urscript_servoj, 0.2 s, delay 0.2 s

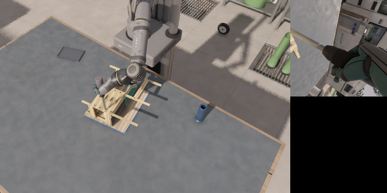R joints -47 44 -16 74 -53 71 34, 544 147 268, -8 -85 -52, 99 -1 -13, 0, tips 13 40 103, 16 46 103, 4 28 98. Torso joints 570. Base. Camera 972 724 1138, -48 -35 -81, -60 80 1
servoj([-0.8282, 0.7662, -0.2781, 1.2841, -0.9283, 1.2462, 0.5855])
rq_move(255)
set_thumb([0.013, 0.040, 0.103])
set_index([0.016, 0.046, 0.103])
set_middle([0.004, 0.028, 0.098])
set_torso([0.570])
set_base([0.000, 0.000, 0.0000])

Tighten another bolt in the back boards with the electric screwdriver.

servoj([-0.8255, 0.7782, -0.2781, 1.2877, -0.9288, 1.2340, 0.5993])
set_thumb([0.017, 0.054, 0.097])
set_index([0.017, 0.036, 0.099])
set_middle([0.005, 0.028, 0.098])
set_base([0.000, 0.000, -0.0001])
